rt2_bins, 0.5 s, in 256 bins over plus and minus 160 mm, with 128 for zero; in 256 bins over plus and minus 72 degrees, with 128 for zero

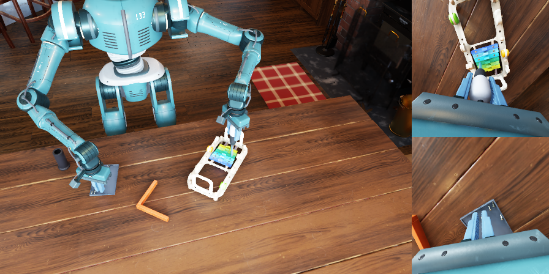R 517 -202 32, 0 0 -100, -50 -87 0, 8. L 489 334 167, 0 1 -100, -95 -31 0, 34. Base. Camera 1309 -23 1074, -66 20 -72, 26 96 2

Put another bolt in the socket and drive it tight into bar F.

0 128 128 128 128 128 128 234 128 128 128 128 128 128 255 128 128 128
